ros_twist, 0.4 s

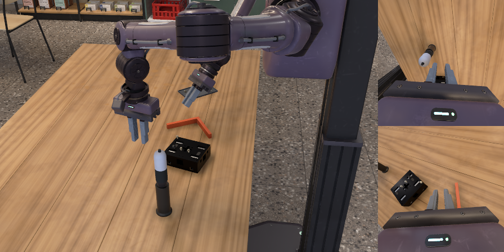R 399 -163 122, 51 45 -73, 52 -84 -15, 14. L 449 268 252, 0 0 -100, 96 -28 0, 20. Base. Camera 144 1197 896, 15 -83 -53, -99 -16 -3

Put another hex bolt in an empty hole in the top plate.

right_twist: {linear: {x: 0.023, y: -0.214, z: -0.008}, angular: {x: -0.22, y: 0.62, z: -0.17}}
right_gripper: {position: 0.014}
left_twist: {linear: {x: 0.000, y: -0.001, z: 0.000}, angular: {x: 0.00, y: 0.00, z: 0.00}}
left_gripper: {position: 0.020}
cmd_vel: {linear: {x: 0.000, y: 0.000}, angular: {z: 0.000}}
